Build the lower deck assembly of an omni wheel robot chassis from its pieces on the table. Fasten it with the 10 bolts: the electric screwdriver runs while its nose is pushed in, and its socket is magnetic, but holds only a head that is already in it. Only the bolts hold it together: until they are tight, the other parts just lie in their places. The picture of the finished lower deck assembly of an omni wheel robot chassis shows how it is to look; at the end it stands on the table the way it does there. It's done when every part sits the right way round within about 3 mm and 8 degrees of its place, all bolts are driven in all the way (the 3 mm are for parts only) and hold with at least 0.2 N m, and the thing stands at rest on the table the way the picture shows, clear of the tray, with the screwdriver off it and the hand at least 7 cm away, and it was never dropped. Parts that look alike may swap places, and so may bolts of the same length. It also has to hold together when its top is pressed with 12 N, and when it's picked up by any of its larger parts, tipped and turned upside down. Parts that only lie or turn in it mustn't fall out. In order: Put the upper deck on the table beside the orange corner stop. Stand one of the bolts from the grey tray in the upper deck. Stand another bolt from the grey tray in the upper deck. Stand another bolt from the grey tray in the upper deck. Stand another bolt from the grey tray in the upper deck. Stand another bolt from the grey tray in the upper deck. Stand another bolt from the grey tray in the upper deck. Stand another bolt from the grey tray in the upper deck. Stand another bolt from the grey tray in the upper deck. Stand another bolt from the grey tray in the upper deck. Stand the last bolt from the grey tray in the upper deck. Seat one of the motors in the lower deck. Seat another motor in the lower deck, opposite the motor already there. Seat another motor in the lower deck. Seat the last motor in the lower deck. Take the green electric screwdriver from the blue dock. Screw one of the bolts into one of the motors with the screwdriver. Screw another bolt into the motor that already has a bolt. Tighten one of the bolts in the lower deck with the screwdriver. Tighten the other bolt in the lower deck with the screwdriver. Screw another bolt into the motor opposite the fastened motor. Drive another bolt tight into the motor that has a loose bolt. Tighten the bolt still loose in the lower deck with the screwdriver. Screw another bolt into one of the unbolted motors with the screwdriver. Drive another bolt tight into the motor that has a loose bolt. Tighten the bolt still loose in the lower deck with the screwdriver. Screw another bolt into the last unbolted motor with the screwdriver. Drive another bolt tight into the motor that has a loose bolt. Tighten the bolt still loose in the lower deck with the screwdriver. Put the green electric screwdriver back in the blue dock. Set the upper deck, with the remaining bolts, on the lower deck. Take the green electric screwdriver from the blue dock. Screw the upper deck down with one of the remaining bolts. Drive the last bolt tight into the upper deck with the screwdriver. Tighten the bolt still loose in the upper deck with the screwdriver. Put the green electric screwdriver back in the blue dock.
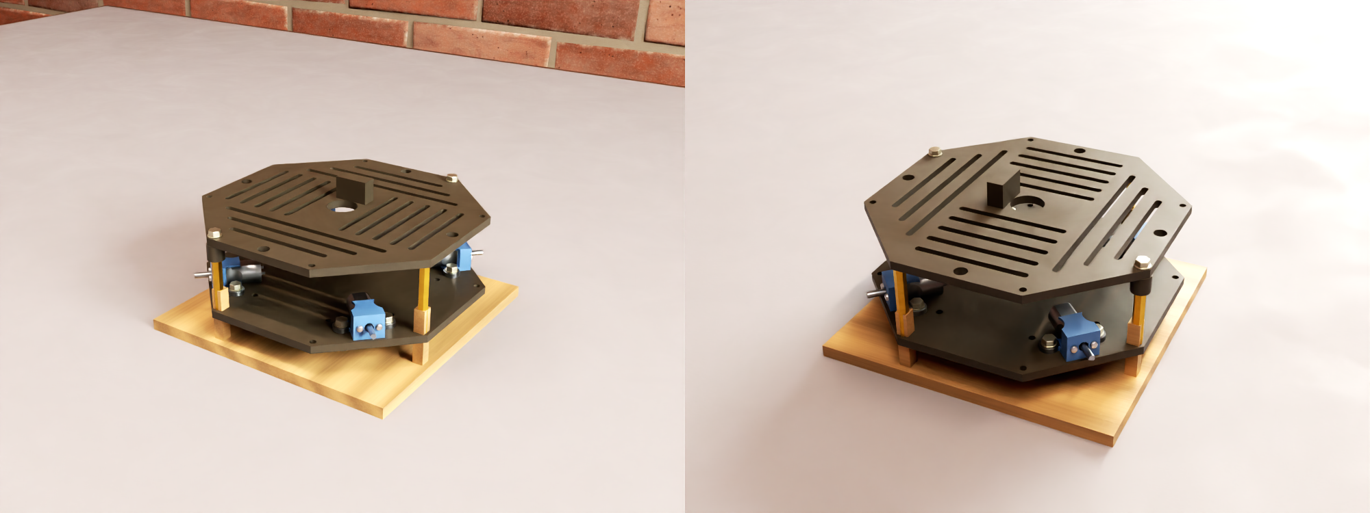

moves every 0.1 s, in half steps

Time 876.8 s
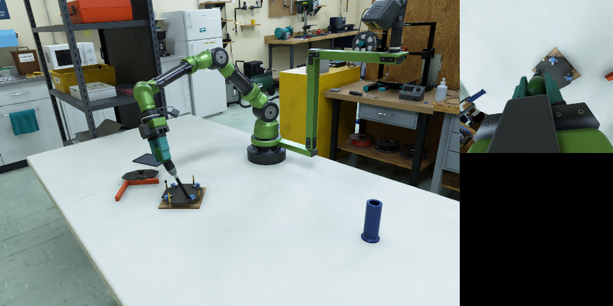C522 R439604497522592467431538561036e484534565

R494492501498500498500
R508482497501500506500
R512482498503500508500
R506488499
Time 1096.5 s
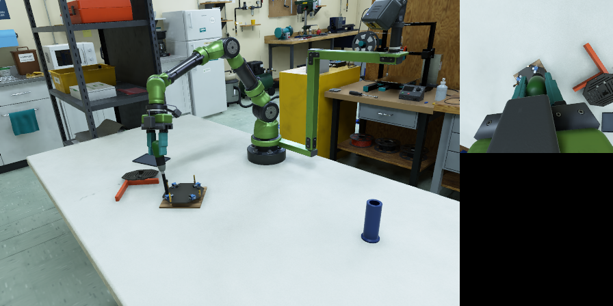C522 R433601503495594465412512545036e495525568

R500498500
hold
hold
R500502502
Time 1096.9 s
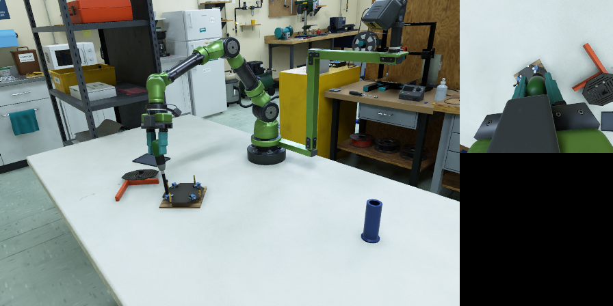C522 R433601503495594466412512545036e495525568

hold
hold
hold
hold
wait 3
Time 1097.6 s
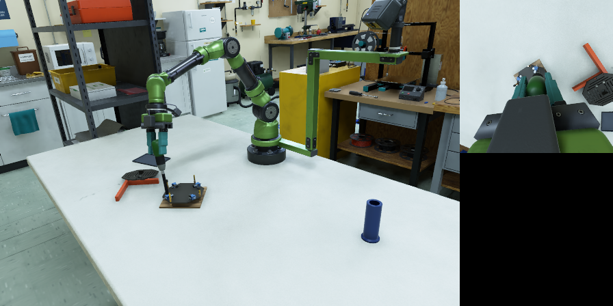C522 R433601503495594466412512545036e495525568

R500500502500500498500
R497500506497500495500
R492500513491500493500
R485504522484500488500
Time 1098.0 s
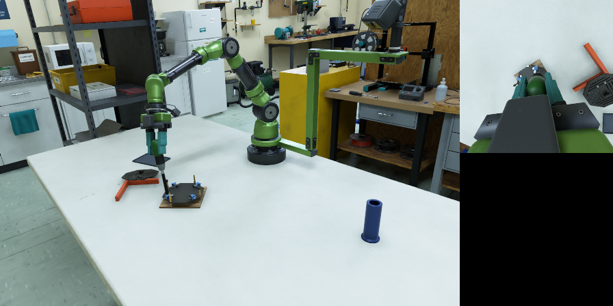C522 R432601505497593462412516545036e494526570

R480508529478500483500
R477510533475500480500
R479510533476500483500
R485504522484500488500
